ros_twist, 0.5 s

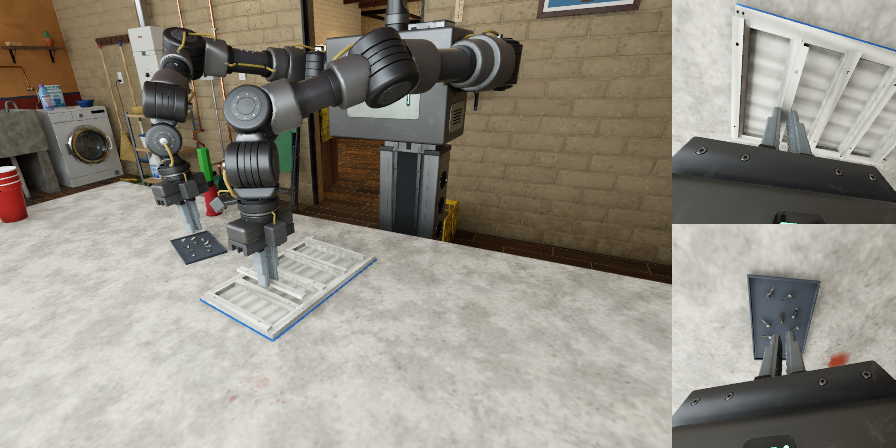R 577 -272 54, -5 12 -99, -100 4 5, 7. L 644 35 46, 0 1 -100, -100 6 0, 11. Base. Camera 1031 457 388, -75 -52 -40, -56 83 -3

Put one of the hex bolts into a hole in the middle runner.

right_twist: {linear: {x: -0.010, y: -0.039, z: -0.013}, angular: {x: -0.16, y: -0.06, z: -0.24}}
right_gripper: {position: 0.009}
left_twist: {linear: {x: 0.001, y: 0.000, z: 0.000}, angular: {x: 0.01, y: 0.00, z: 0.01}}
left_gripper: {position: 0.000}
cmd_vel: {linear: {x: 0.000, y: 0.000}, angular: {z: 0.000}}
